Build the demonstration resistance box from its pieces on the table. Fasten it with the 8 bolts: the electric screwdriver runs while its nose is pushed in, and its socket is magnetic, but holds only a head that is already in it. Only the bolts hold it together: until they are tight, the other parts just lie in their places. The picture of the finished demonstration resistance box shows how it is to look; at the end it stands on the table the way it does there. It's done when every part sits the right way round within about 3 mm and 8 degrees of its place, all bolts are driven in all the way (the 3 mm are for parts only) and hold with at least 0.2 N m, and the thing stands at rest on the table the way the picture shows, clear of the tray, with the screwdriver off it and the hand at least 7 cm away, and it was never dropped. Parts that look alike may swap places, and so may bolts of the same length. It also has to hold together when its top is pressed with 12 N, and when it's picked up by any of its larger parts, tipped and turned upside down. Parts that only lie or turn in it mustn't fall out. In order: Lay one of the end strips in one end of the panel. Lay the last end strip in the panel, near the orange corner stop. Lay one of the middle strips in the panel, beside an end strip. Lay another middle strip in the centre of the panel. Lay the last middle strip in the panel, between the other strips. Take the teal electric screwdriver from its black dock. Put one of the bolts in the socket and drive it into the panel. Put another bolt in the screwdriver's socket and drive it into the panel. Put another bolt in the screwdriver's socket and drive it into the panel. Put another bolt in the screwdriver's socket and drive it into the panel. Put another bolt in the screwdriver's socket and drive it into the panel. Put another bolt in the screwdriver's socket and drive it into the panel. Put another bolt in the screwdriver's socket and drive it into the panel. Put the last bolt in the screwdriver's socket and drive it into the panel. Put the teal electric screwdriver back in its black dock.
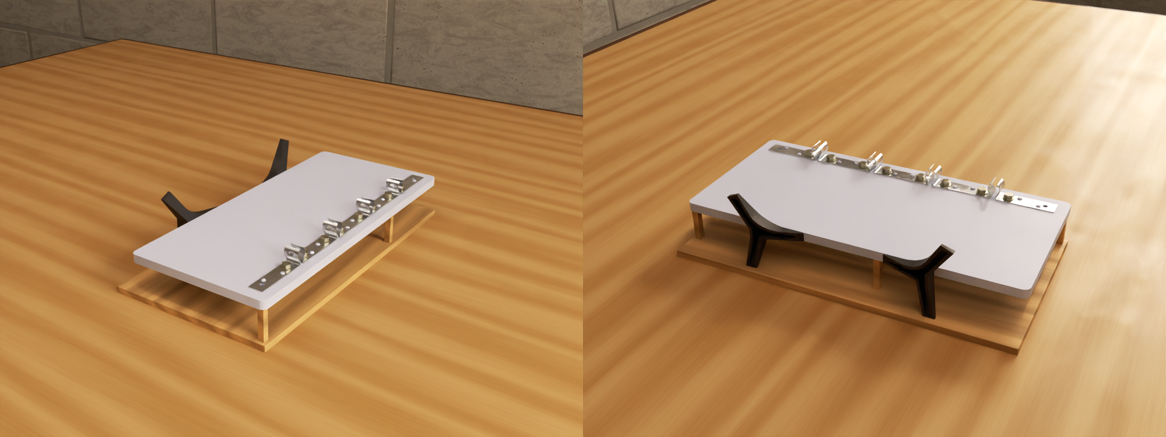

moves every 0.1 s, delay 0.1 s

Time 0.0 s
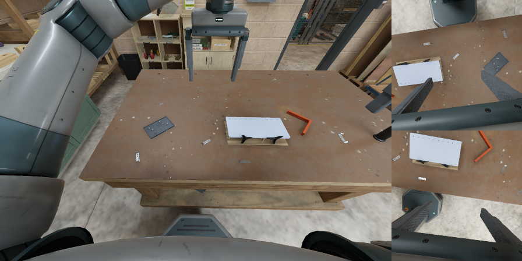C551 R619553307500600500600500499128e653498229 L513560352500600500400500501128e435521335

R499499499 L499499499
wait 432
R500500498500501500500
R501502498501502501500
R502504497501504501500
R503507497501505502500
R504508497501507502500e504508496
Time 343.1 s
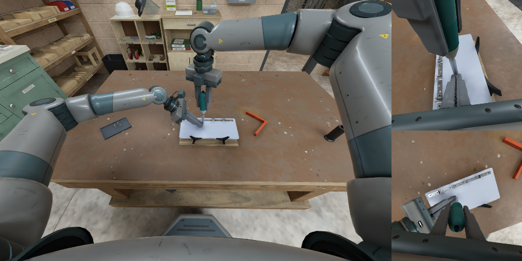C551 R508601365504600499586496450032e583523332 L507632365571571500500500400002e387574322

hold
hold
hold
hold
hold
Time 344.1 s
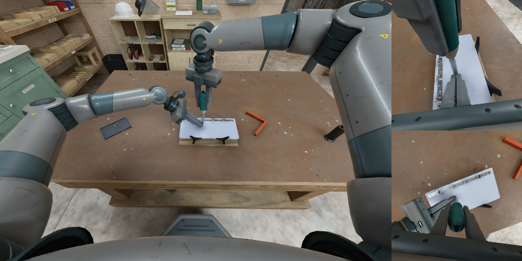C551 R508601365504600499586496450032e583523332 L507632365571571500500500400002e387574322

hold
hold
hold
hold
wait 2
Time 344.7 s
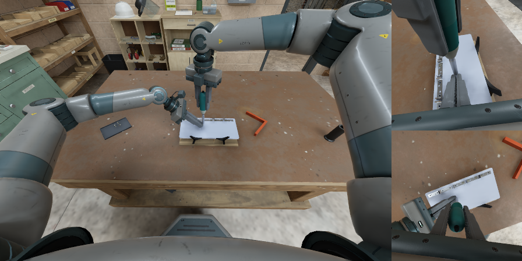C551 R508601365504600499586496450032e583523332 L507632365571571500500500400002e387574322

hold
hold
hold
hold
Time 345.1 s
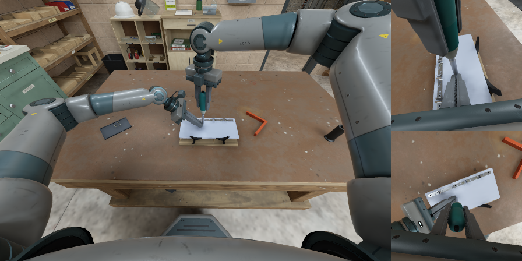C551 R508601365504600499586496450032e583523332 L507632365571571500500500400002e387574322

hold
hold
hold
hold
hold
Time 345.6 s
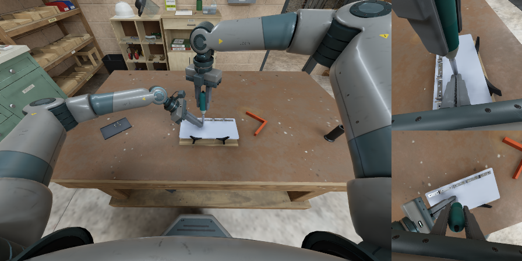C551 R508601365504600499586496450032e583523332 L507632365571571500500500400002e387574322

hold
hold
hold
hold
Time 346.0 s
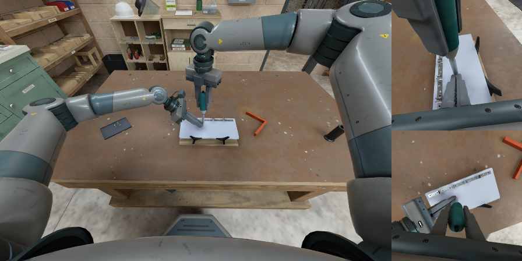C551 R508601365504600500586496450032e583523332 L507632365571571500500500400002e387574322

hold
hold
hold
hold
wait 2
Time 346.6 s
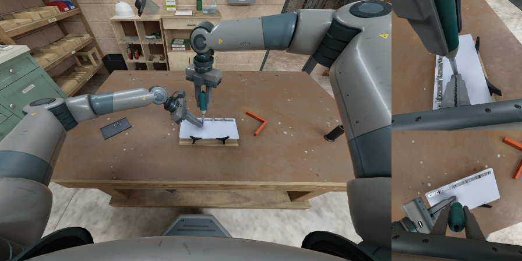C551 R508601365504600499586496450032e583523332 L507632365571571500500500400002e387574322

hold
hold
hold
hold
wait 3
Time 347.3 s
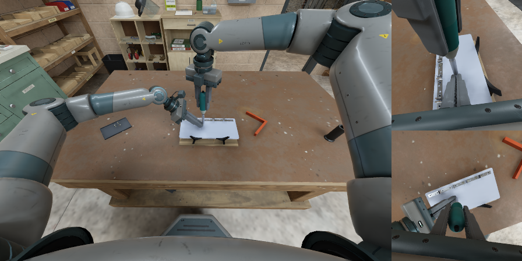C551 R508601365504600500586496450032e583523332 L507632365571571500500500400002e387574322

hold
hold
hold
hold
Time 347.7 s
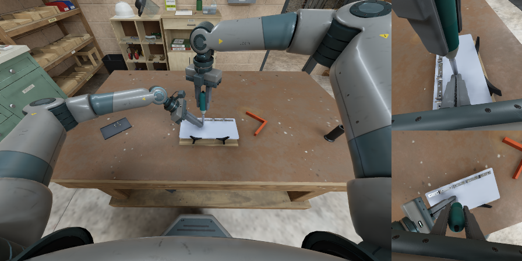C551 R508601365504600499586496450032e583523332 L507632365571571500500500400002e387574322

hold
hold
hold
hold
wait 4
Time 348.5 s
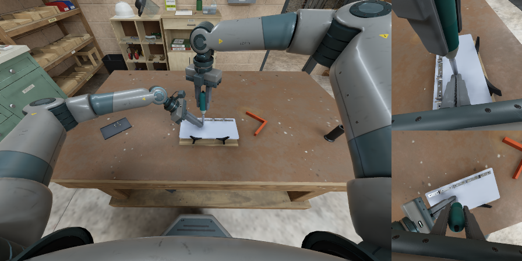C551 R508601365504600499586496450032e583523332 L507632365571571500500500400002e387574322

hold
hold
hold
hold
hold
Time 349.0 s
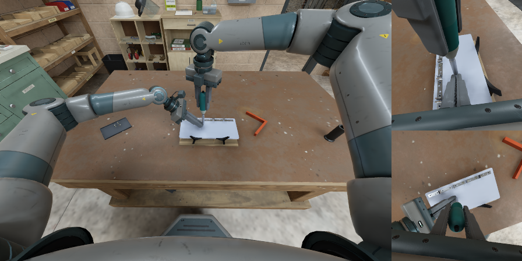C551 R508601365504600500586496450032e583523332 L507632365571571500500501400002e387574322

hold
hold
hold
hold
hold
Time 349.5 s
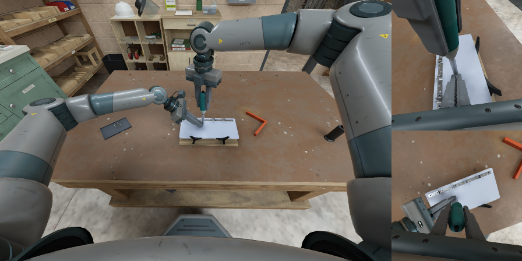C551 R508601365504600499586496450032e583523332 L507632365571571500500500400002e387574322

hold
hold
hold
hold
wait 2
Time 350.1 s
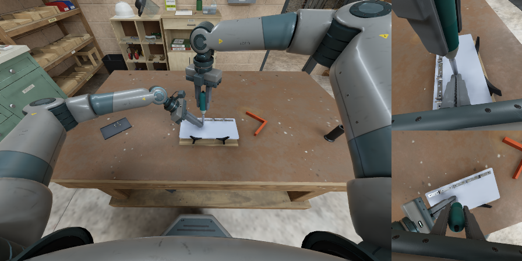C551 R508601365504600499586496450032e583523332 L507632365571571500500500400002e387574322

hold
hold
hold
hold
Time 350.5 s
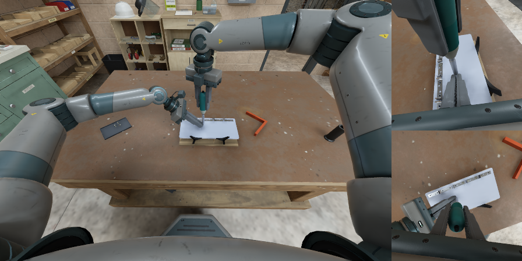C551 R508601365504600499586496450032e583523332 L507632365571571500500500400002e387574322

hold
hold
hold
hold
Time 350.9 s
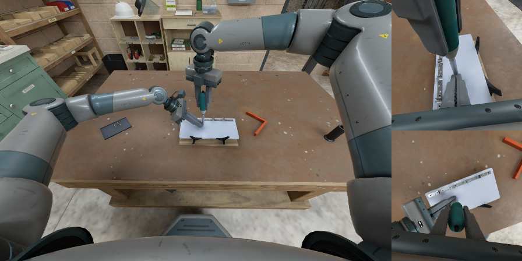C551 R508601365504600500586496450032e583523332 L507632365571571500500500400002e387574322

hold
hold
hold
hold
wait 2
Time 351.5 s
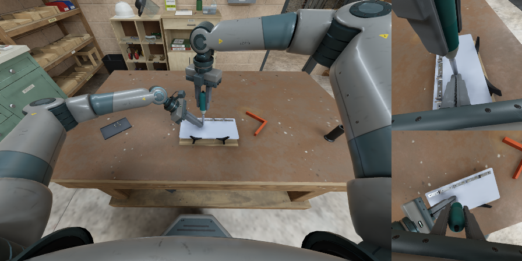C551 R508601365504600499586496450032e583523332 L507632365571571500500500400002e387574322

hold
hold
hold
hold
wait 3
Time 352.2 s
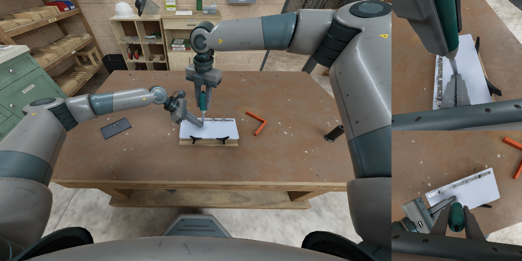C551 R508601365504600499586496450032e583523332 L507632365571571500500500400002e387574322

hold
hold
hold
hold
hold
